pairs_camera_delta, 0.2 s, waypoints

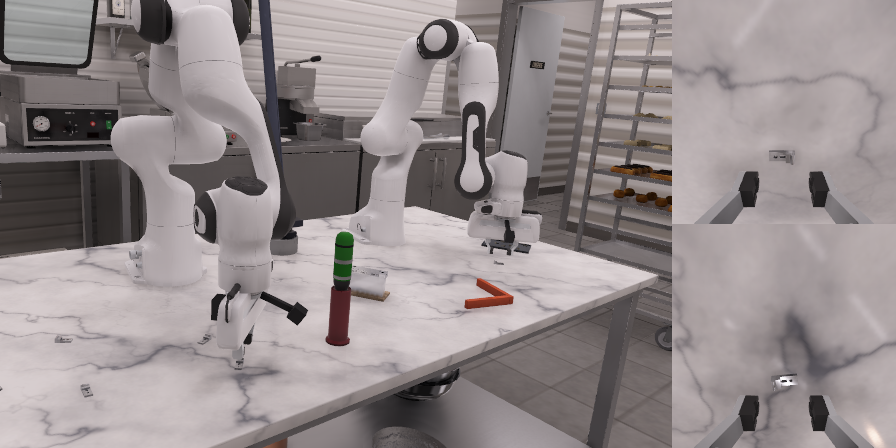R -161 207 992, -6 97 25, -11 24 -96, 42. L 479 76 1670, -6 97 24, -99 -9 8, 42. Camera 1257, 6 -97 -25

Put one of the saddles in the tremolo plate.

R: position x=+0 y=+0 z=+0 | L: position x=+0 y=+4 z=+1
